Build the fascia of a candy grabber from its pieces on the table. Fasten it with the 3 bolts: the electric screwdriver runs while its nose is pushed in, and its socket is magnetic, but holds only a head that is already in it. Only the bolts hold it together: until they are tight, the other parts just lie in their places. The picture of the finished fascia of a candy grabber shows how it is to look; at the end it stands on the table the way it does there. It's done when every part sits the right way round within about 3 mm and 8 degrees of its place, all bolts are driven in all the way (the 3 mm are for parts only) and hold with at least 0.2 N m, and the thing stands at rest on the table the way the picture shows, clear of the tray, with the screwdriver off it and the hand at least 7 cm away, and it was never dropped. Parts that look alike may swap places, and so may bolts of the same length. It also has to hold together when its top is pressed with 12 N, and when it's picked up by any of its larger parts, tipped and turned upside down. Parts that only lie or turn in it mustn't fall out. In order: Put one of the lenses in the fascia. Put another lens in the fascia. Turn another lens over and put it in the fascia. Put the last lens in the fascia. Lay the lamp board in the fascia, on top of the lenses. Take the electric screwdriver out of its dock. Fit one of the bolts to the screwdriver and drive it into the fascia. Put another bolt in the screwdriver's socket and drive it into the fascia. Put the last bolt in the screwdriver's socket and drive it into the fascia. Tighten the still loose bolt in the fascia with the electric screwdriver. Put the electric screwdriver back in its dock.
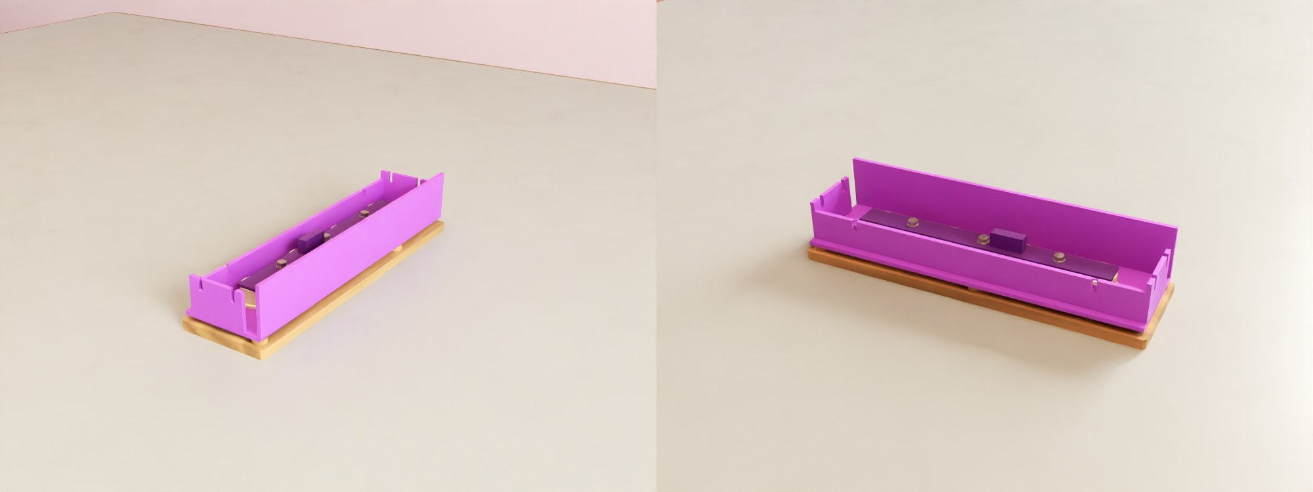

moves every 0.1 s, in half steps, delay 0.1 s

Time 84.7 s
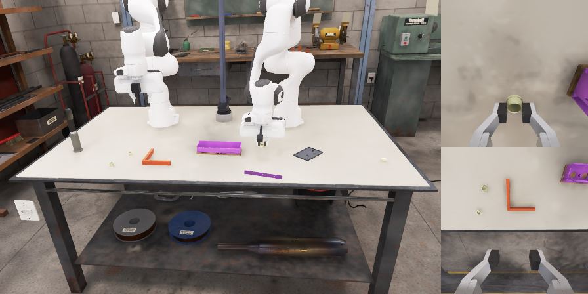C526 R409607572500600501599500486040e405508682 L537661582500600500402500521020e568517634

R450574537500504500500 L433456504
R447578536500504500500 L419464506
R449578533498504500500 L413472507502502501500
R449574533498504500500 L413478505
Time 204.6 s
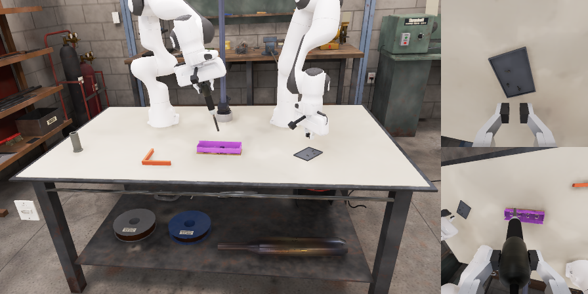C526 R480595568523597497405523518035e415511671 L589652570500600500461500592014e608516644

R500498500
hold
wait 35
L500500500500496500496
L500502498500490500500
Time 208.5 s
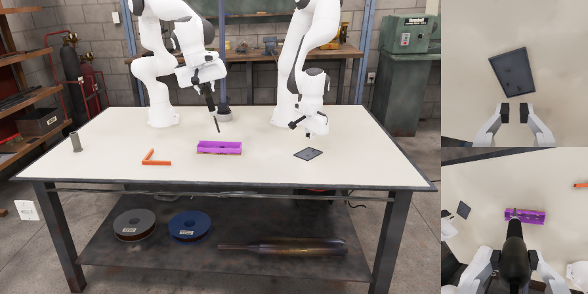C526 R480596568523597497405523518035e415511671 L589652570500600500461500592014e608516644

L500506498500482500500
L499508496500470500500
L499510494500458500500
L500512492500448500500
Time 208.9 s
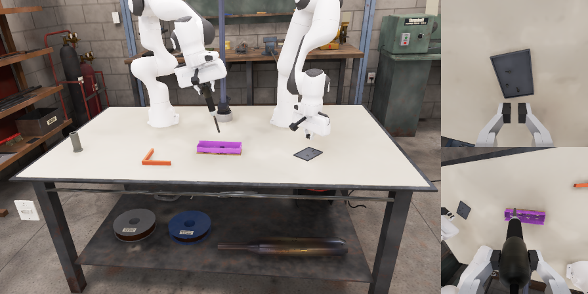C526 R480596568523597497405523518035e415511671 L589654570500600500441500581009e607517642

L500514492500442500500
L500514492500440500500
L498514492500442500500
L500514492500442500500
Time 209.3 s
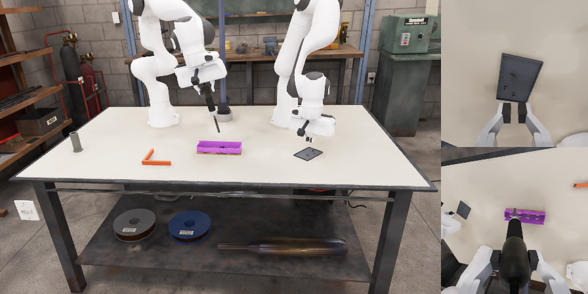C526 R480596568523597497405523518035e415511671 L589657568500600501415500552009e606518637

L500514492500440500500e501508481
L500514492500440500500
L498514492500440500500
L498514490500442500500
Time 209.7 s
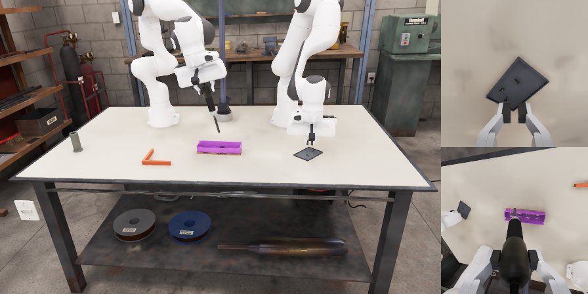C526 R480596568523597497405523519035e415511671 L589660566500600501400500509009e606520633

L500514490500442500500
L500516490500444500500
L498518492500450500500
L499520494500462500500
